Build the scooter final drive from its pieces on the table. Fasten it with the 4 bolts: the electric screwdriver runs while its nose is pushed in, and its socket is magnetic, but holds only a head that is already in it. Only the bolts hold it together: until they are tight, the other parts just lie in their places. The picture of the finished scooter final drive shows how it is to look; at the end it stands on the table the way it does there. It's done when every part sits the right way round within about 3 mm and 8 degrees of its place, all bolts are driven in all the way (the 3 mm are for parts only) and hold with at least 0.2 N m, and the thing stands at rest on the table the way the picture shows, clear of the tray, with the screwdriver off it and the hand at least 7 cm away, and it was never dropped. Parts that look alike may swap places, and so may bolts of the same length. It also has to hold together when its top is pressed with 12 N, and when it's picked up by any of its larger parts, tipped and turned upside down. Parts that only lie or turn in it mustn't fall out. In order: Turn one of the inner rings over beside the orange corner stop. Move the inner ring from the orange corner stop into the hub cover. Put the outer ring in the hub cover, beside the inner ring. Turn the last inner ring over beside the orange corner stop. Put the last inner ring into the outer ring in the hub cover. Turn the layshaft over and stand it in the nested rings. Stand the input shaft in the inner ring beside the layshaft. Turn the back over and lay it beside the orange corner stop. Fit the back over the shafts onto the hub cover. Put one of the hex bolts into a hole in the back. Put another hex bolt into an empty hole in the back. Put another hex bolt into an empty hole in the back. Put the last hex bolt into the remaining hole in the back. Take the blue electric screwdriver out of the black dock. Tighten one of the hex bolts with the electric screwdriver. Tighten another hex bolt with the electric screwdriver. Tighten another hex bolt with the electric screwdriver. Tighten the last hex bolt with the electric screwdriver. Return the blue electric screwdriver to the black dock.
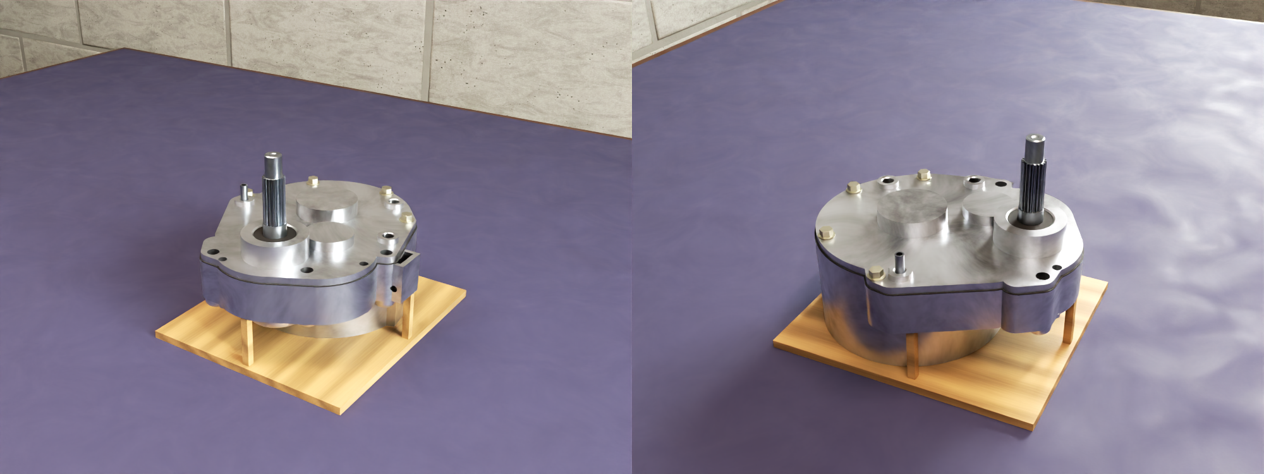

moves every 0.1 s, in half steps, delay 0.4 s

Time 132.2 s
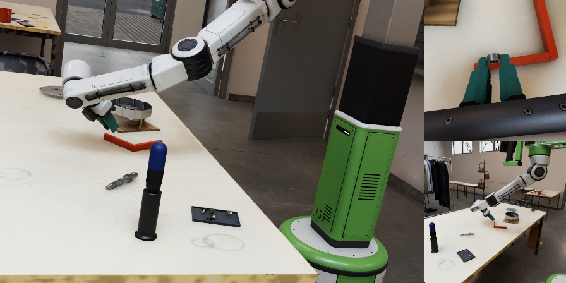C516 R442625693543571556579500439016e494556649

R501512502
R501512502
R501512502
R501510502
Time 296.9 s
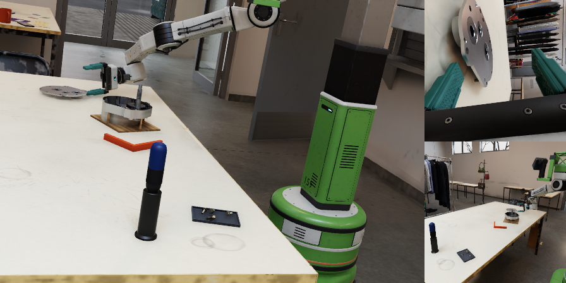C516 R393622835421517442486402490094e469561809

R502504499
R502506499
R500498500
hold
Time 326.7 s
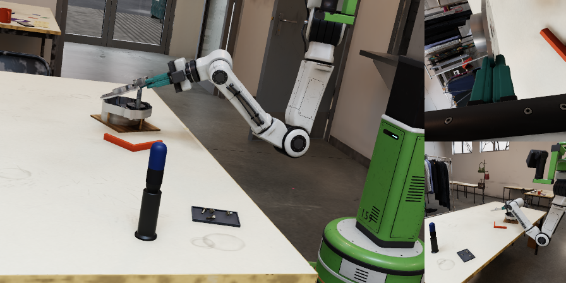C516 R464590702410543511542590493005e583615702

R527556463503514503500
R518544476503510503500
R513530486
R507512496501502502500
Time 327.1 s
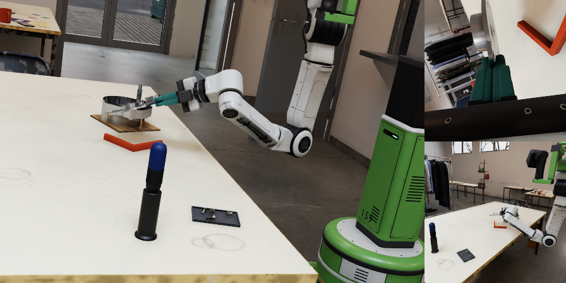C516 R474600688413542527539591486005e586616711

R502502499
hold
R500496500503502503500
hold
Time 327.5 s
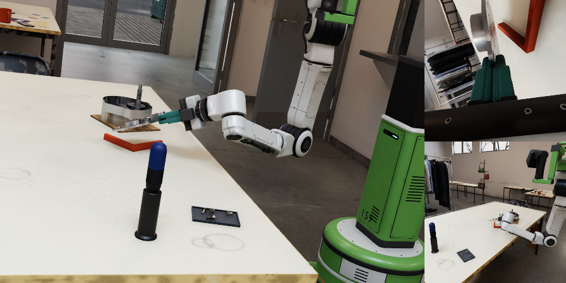C516 R478610682415541534538591483005e586616712

R500496500503500503500
hold
hold
hold
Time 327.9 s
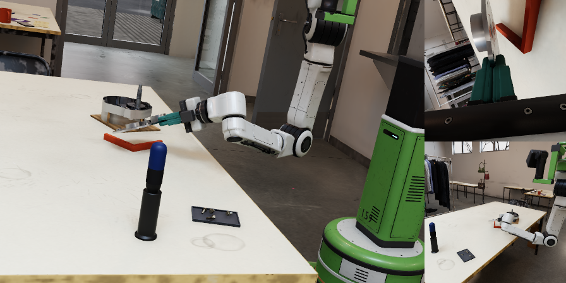C516 R478611682416541535538591483005e587616711

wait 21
R500498500
R497504503502500506500
R491512505505500509500
R486520508506500513500
R484524509506500513500
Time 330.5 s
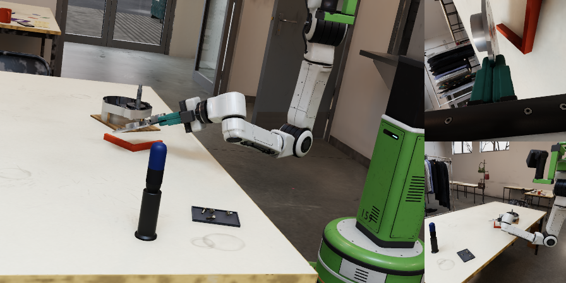C516 R478611682416541535538591484005e587616712

R482526511506498513500
R484522509505498511500
R490516507505500509500
R494508502502500508500
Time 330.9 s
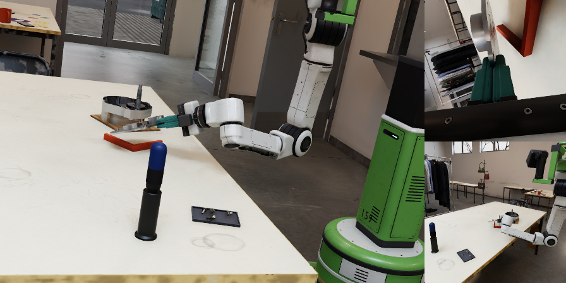C516 R476615683414536536533593486005e586616715

hold
R501496502
hold
hold
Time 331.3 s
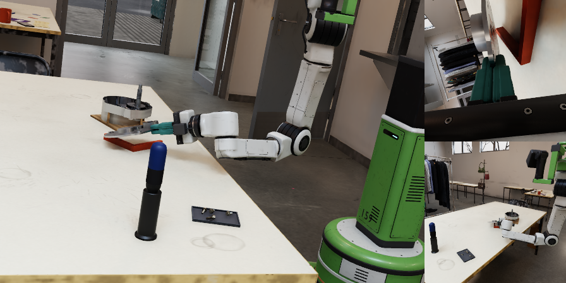C516 R473619685412531536528595489005e586616717

hold
R500498500
R500500500
R500502500
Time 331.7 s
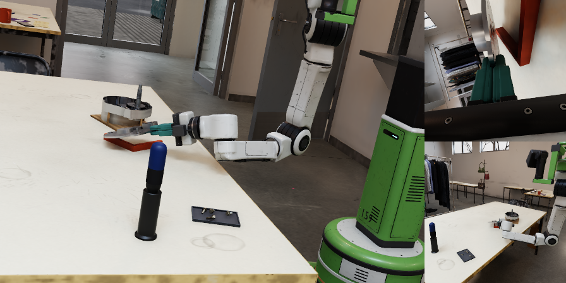C516 R473620685411530536527596489005e586616718

R500502500
R500502500
R500502500
R500502500
R500504500
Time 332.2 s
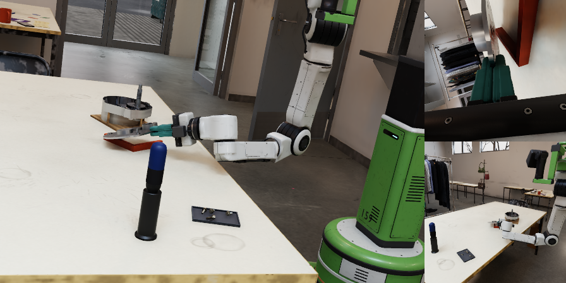C516 R473620685412530536527596489005e586616718

R500496500501500502500
hold
hold
hold
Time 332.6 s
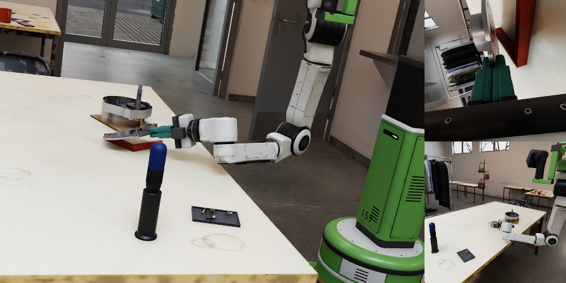C516 R473621685411528536526596489005e586616718

hold
hold
hold
R500500500499500498514
R500500500499500498508
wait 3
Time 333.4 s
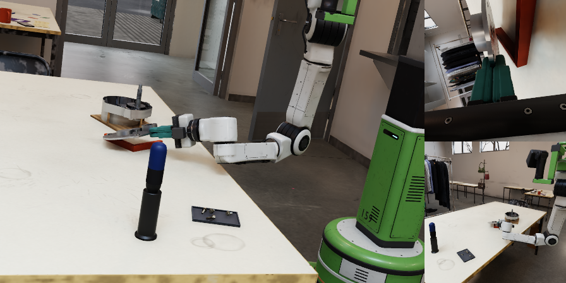C516 R473621685411529536527596489005e586616718

hold
R500498500500500500509
hold
hold
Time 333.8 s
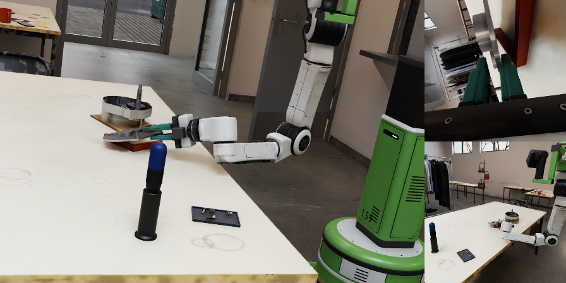C516 R473621685412530536527596489013e586616718

hold
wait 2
R500498500500500500509
R500498500501500502500
R500498500501500504508
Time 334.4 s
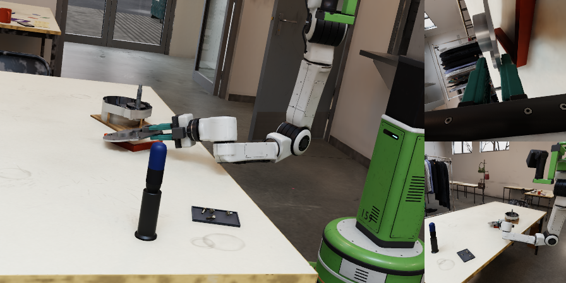C516 R472621685412530536527595489022e586616717

R500500500501500504500
R500500500501500504509
hold
R500500500503500503509
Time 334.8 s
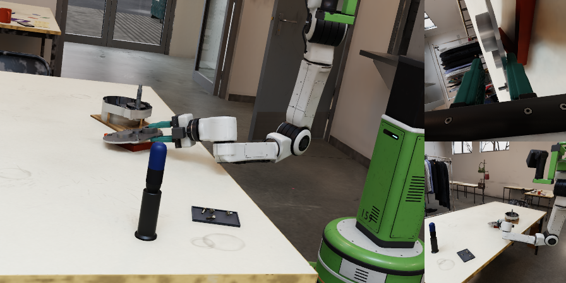C516 R472621685411529536527596489032e586616717

hold
R500500500501500504508
R500498500501500504500
R500500500501500504509
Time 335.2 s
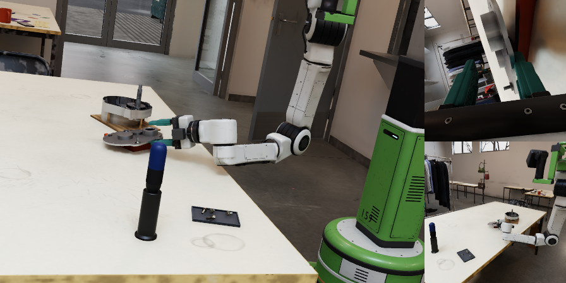C516 R472622685411527536525596489054e586616718

hold
R501500502501500504509
hold
R500500500501500504508
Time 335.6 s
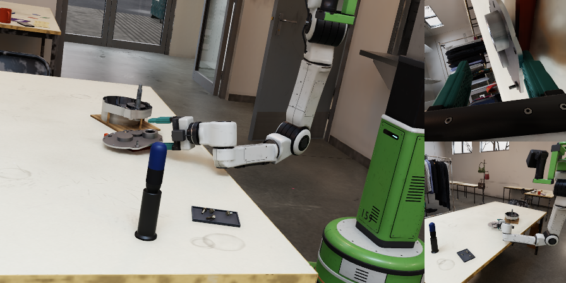C516 R472622685410524537522597491072e586616718

hold
R500500500503500503500
hold
R500500500501500504500
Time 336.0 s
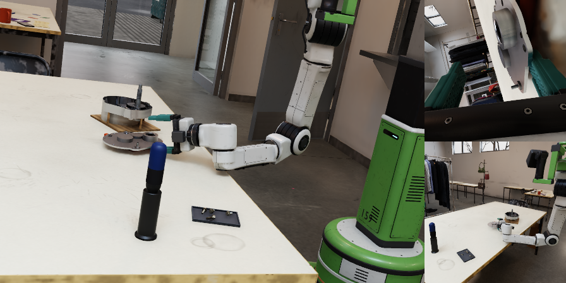C516 R472622685410522537520598491090e586616719

R500500500
R504500499501500502500
R510500497
R517500493
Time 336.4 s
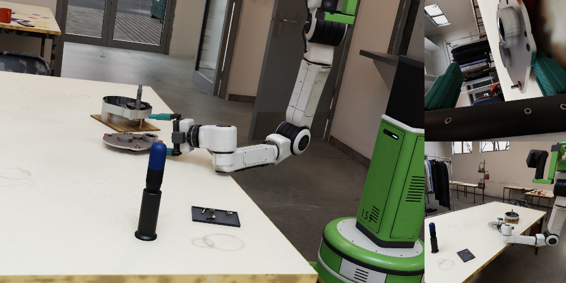C516 R472622685409520537518598493094e586616719

R524498491
R532496487
R537494483499500496500
R535486484497500488500
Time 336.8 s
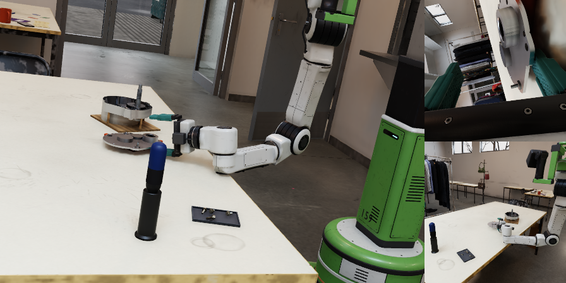C516 R473622685409518537517598493094e586616721

R528474488493500481500
R518466491491500477500
R509462495489500476500
R504466499490502478500
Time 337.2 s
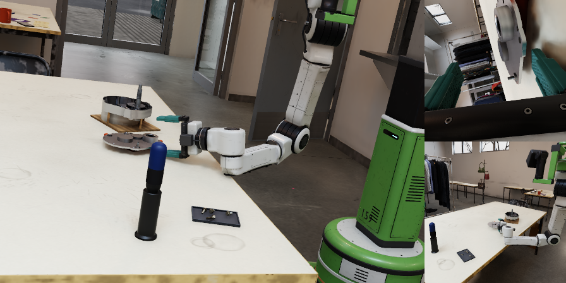C516 R480621682409520537519598492094e586616723

R502474501493502483500
R502484501497500490500
hold
R501498502
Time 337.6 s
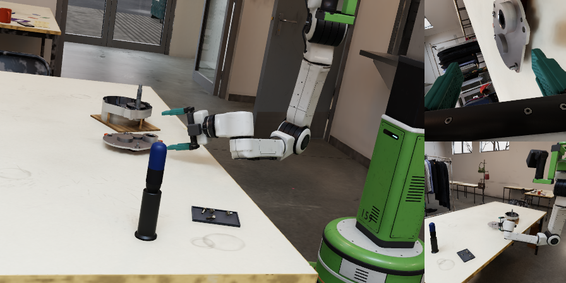C516 R484614680414537535534593486094e587616718

hold
hold
hold
hold
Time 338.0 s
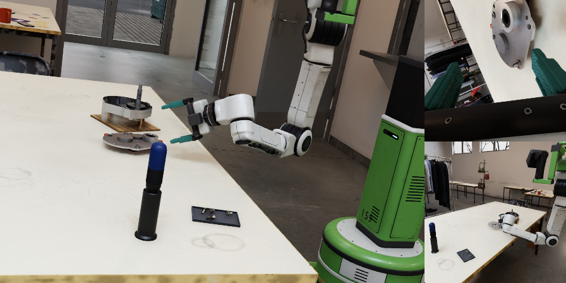C516 R484612680416543534539590484094e587616716

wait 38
R500496500
R500486500e498486501
R500470500e498468501
R502454499e501452502
R500446500e500444500
R500438500e500436500
R500438500e501430502
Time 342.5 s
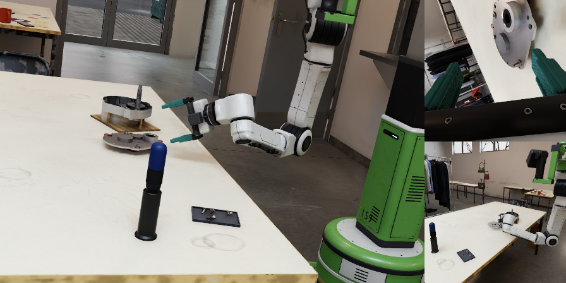C516 R484611680416542534539591484094e587615715

R500440500e503428503
R500448500e504430505
R500462500e505440505
R500478500e505456505
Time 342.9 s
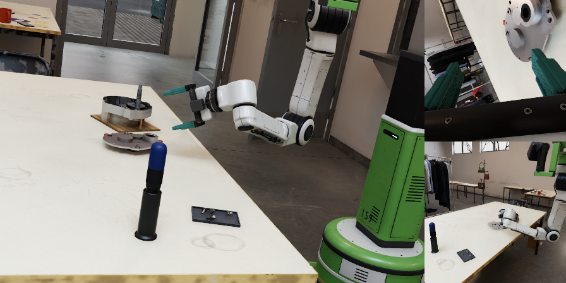C516 R484600680416542534539591484094e586606715

hold
R500500500
hold
hold
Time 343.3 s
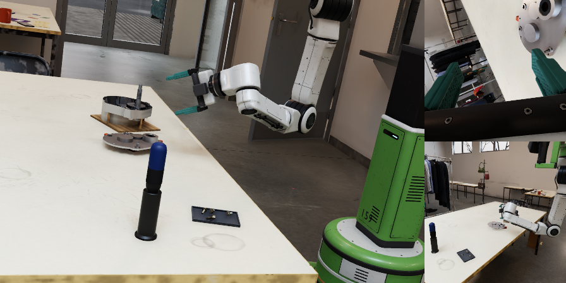C516 R484588680416542534539591484094e587593715

hold
hold
R500498500500500500492
R498502501499498498500
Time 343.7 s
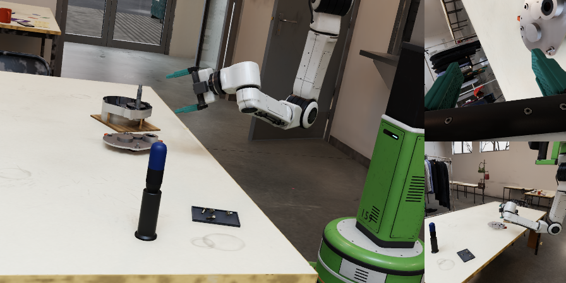C516 R484588680416542534539591484094e587593716

R494504502498496494500
R487510504495492489500
R480514504493490483500
R474518505493486477500
R471522506492482471500
R467526509491480469500
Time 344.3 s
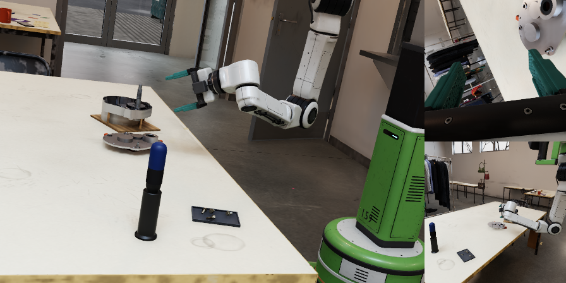C516 R483589680417545532542589484086e587593716

R469526509491480469500
R471524506494480471500
R471522508496480470500
R470524511495480468500
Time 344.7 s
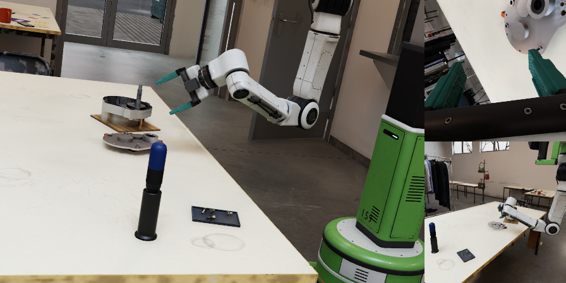C516 R477593682423561520559579485086e586592711

R470524511497480468500
R472524510499480469500
R472522510499480469500e432460436
R472522510501480468500
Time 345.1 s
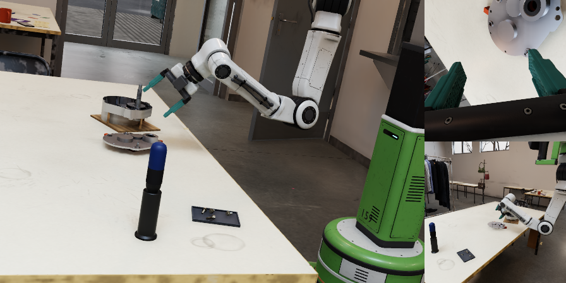C516 R471599683436577507576564491086e583590698

R470522511501480468500
R470522513504480470500
R473522514504480470500
R475520513506480469500
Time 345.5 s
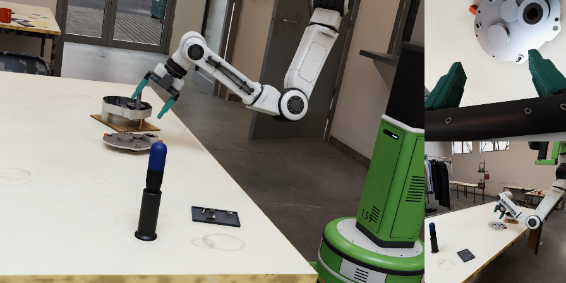C516 R464604686458591497590542505086e567581680

R475520513506480469500
R477516513507482473500
R479514512506484477500
R481510507506488484500
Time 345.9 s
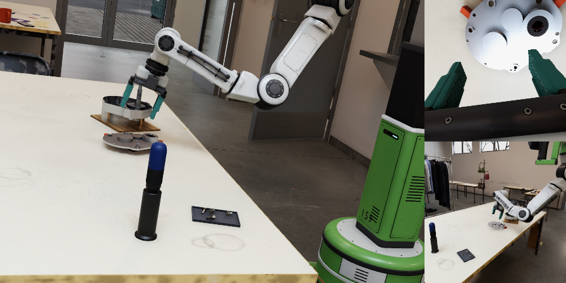C516 R459609688477597495596524518086e554574677

R487506506505492488500
R493502504
hold
R500500500
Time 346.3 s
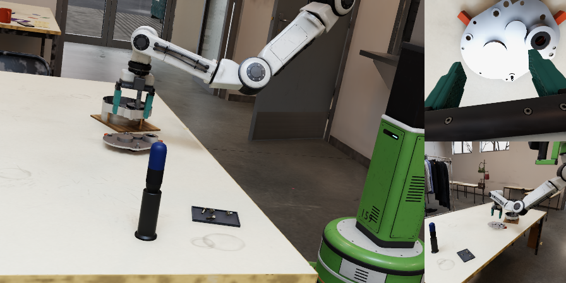C516 R453613691497600498595503531086e537564679

hold
hold
hold
hold
hold
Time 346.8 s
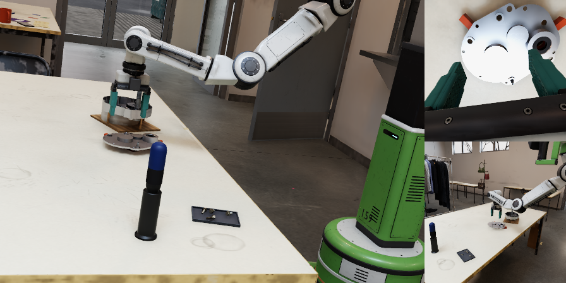C516 R452613691500600500594500533086e535562680

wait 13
R502502499499500498472
R503508495
R502514491500498500500
R504528486500496500500
R505540482500494500500
R507548479500494500500
R505546480501494502500
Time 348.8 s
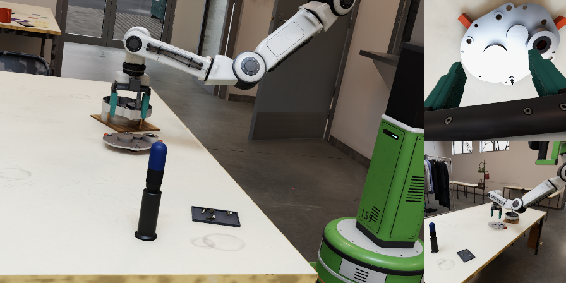C516 R453614690500600499594500533084e535562680

R503542482e507502496
R502534487500498500500
R502522491
R502514499
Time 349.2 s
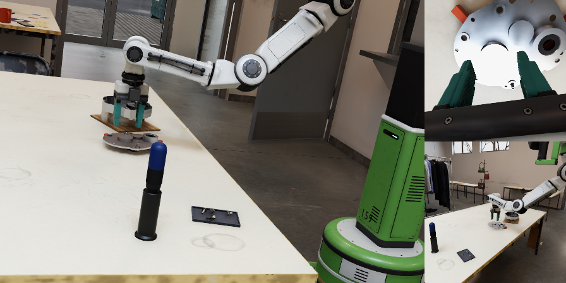C516 R454621687501600500593500536058e536564680

R500510500
R501508502
hold
R500500500
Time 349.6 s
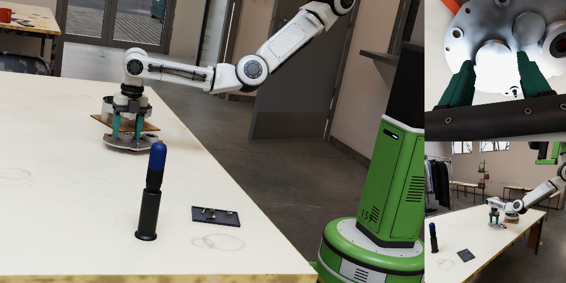C516 R454629684501600500593500538058e537564680

R500498500500498500460
R500498500500498500460
R500500500500500500460
hold
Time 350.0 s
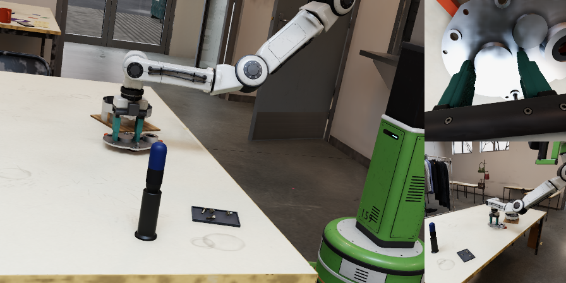C516 R454631684500600500593500538058e537564680

R500498500500500500460
R500498500500500500490
R500498500500500500490
R500498500500500500490
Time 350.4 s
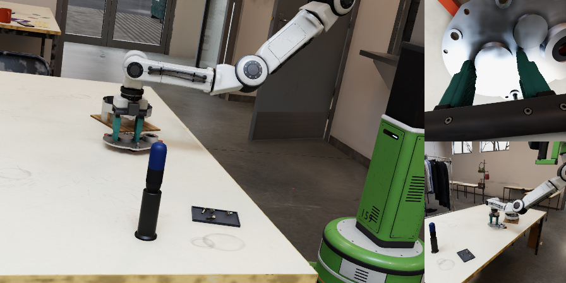C516 R454630684500600500592500538051e537564680

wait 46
R502492501
R503480503500502500500
R505462509500508500500
R507442519500516500500
R513434530500524500500
